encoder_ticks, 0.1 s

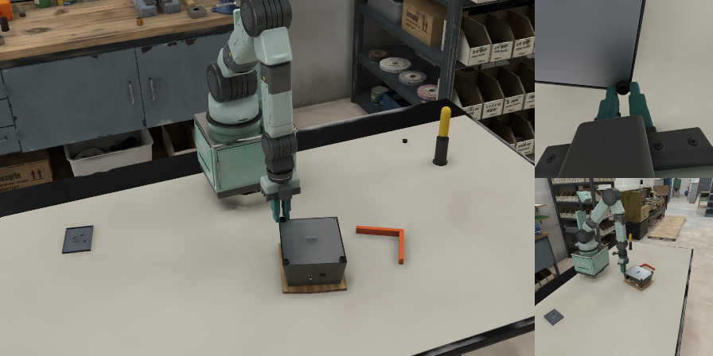R joints -4 37 0 139 0 3 4, 304 -6 103, -1 0 -100, -1 -100 0, 17. Camera 1723 -533 1198, -79 28 -54, 35 94 -3
1997,2474,2049,3635,2051,2086,2097,17

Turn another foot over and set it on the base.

1997,2474,2049,3635,2051,2086,2097,32
